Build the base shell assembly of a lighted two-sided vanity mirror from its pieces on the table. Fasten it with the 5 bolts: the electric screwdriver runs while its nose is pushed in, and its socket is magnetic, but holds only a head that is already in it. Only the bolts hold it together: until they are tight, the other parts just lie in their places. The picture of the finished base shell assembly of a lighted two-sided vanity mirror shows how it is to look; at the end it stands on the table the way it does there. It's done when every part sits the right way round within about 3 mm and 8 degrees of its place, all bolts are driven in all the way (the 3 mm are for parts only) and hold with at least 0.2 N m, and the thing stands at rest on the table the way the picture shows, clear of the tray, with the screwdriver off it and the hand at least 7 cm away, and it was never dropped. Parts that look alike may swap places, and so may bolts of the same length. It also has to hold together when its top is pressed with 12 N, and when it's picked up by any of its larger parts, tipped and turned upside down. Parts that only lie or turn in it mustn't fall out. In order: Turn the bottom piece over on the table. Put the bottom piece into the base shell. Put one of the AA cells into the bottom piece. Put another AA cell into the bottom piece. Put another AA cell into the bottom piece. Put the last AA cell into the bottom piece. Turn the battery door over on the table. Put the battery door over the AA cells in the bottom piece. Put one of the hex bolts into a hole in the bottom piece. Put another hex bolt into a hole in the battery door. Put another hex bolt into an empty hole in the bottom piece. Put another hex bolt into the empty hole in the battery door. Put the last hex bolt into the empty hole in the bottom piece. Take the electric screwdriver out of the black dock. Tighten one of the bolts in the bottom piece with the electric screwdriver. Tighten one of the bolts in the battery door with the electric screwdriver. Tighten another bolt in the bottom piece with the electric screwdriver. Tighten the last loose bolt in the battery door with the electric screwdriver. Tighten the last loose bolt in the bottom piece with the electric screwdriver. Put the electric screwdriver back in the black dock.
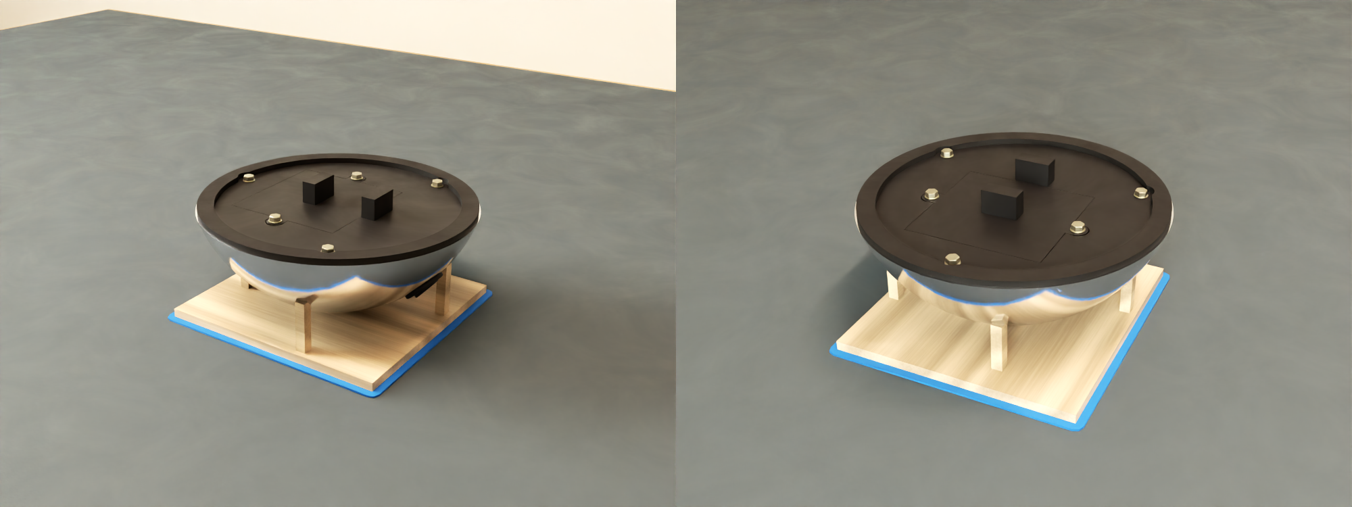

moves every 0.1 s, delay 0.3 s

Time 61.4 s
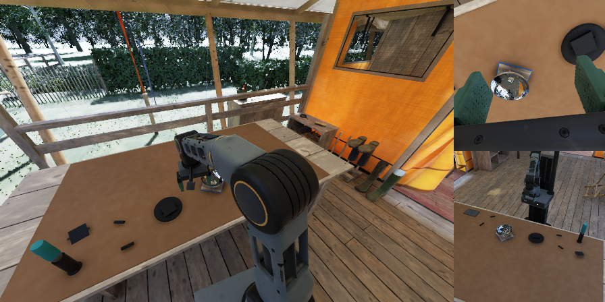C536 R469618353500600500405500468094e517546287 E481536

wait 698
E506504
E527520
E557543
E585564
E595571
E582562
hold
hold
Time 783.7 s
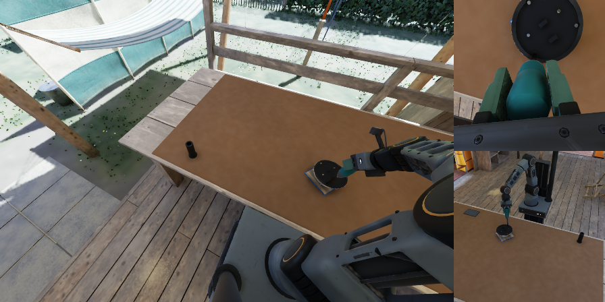C556 R618628319498594535600502501037e565537253 E525556

hold
hold
hold
hold
hold
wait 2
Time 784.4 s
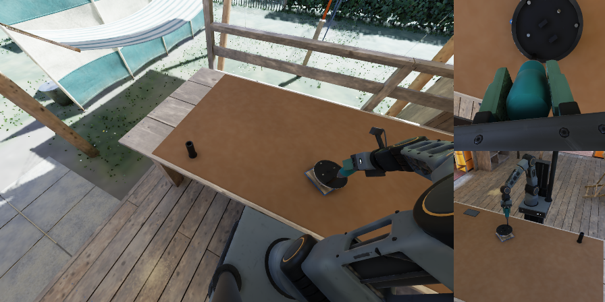C556 R618628319498594535600502501037e565537253 E525556

hold
hold
hold
hold
hold
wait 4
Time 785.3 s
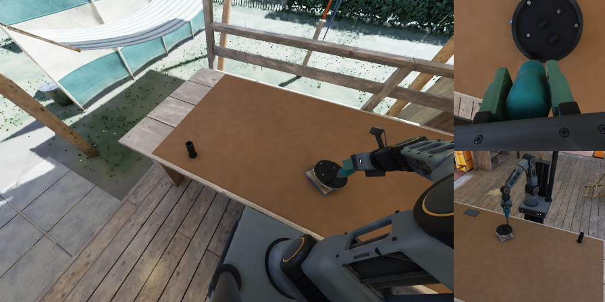C556 R618628319498594535600502501037e565537253 E525556

hold
hold
hold
hold
hold
hold
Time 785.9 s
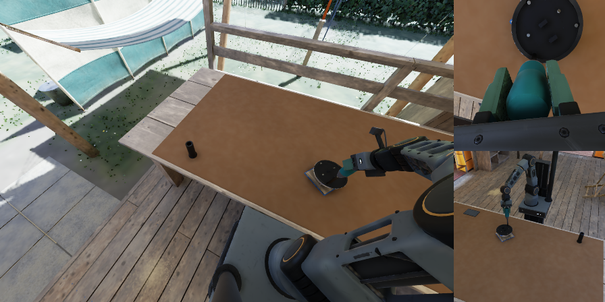C556 R618628319498594535600502501037e565537253 E525556

hold
hold
hold
hold
hold
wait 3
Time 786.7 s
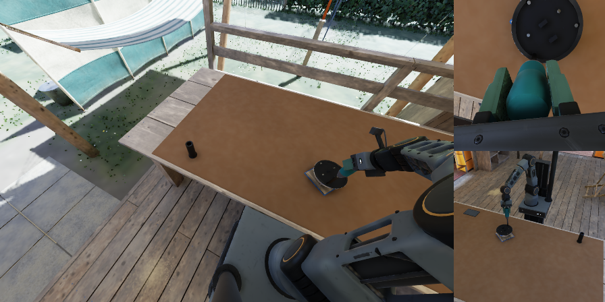C556 R618628319498594535600502501037e565537253 E525556

hold
hold
hold
hold
hold
hold
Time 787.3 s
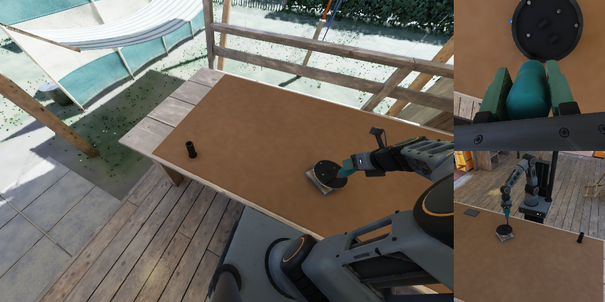C556 R618628319498594535600502501037e565537253 E525556

hold
hold
hold
hold
hold
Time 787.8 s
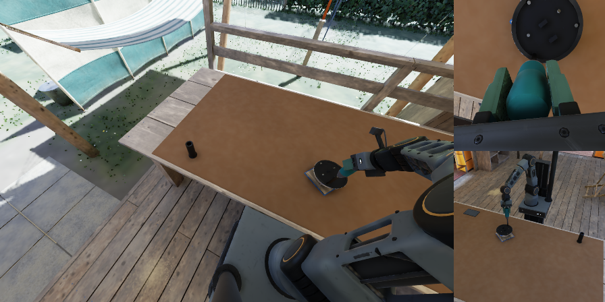C556 R618628319498594535600502501037e565537253 E525556

hold
hold
hold
hold
hold
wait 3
